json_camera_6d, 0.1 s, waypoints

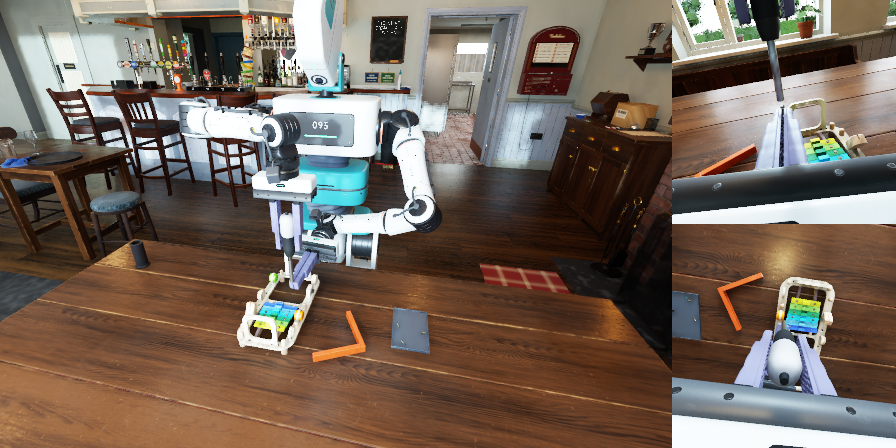R -109 46 746, 0 89 45, -98 -10 19, 34. L -104 150 821, -32 57 -75, -94 -15 29, 2. Base. Camera 644, 1 -89 -45
{"right": {"position": [-0.109, 0.046, 0.746], "rotation": [-0.211, 0.441, -0.872, -0.978, -0.097, 0.187], "gripper": 0.034}, "left": {"position": [-0.104, 0.150, 0.821], "rotation": [-0.050, -0.805, -0.591, -0.945, -0.154, 0.289], "gripper": 0.002}, "base": [0.000, 0.000, 0.000]}

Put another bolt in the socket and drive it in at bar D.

{"right": {"position": [-0.109, 0.042, 0.750], "rotation": [-0.340, 0.424, -0.839, -0.940, -0.155, 0.303], "gripper": 0.024}, "left": {"position": [-0.104, 0.150, 0.821], "rotation": [-0.051, -0.805, -0.591, -0.945, -0.153, 0.290], "gripper": 0.000}, "base": [0.000, 0.000, 0.000]}
